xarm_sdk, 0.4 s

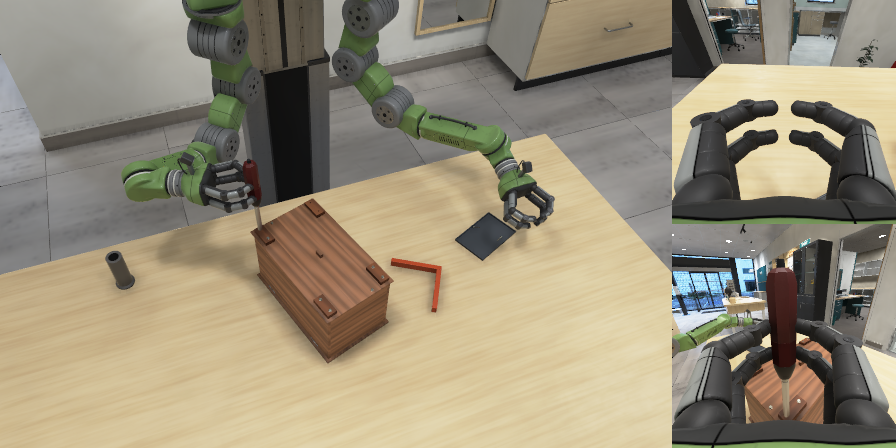R 468 -234 1095, 47 88 8, 88 -48 -2, 20, tips 19 -18 145, 18 17 145, -18 17 145, -18 -18 145. L 650 427 909, 97 0 -25, 0 -100 0, 12, tips 18 14 131, 18 -14 130, -18 -14 131, -18 14 130. Base. Camera 1341 -361 1988, -61 23 -76, 34 94 0
right.set_servo_cartesian([467.9, -233.6, 1095.2, -10.7, -85.1, -107.7])
right.set_gripper_position(132)
right.move_thumb(18.5, -18.4, 145.0)
right.move_index(18.4, 17.1, 145.3)
right.move_middle(-18.4, 17.4, 145.4)
right.move_ring(-18.4, -18.2, 145.1)
left.set_servo_cartesian([650.2, 426.7, 908.7, -179.9, -75.3, -0.2])
left.set_gripper_position(80)
left.move_thumb(18.4, 14.1, 130.8)
left.move_index(18.4, -13.8, 130.4)
left.move_middle(-18.4, -13.7, 130.5)
left.move_ring(-18.4, 13.8, 130.3)
base.move(0.0, 0.0, 0.0)

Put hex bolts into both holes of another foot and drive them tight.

right.set_servo_cartesian([467.7, -233.8, 1089.3, -15.0, -85.3, -103.5])
right.set_gripper_position(30)
right.move_thumb(17.8, 3.8, 134.7)
right.move_index(19.4, -16.9, 126.2)
right.move_middle(-17.4, -17.4, 125.6)
right.move_ring(-17.4, 15.8, 127.1)
left.set_servo_cartesian([650.3, 426.5, 908.8, -179.8, -75.3, -0.3])
left.set_gripper_position(78)
left.move_index(18.4, -13.2, 130.3)
left.move_ring(-18.4, 13.2, 130.6)
base.move(0.1, 0.0, 0.0)
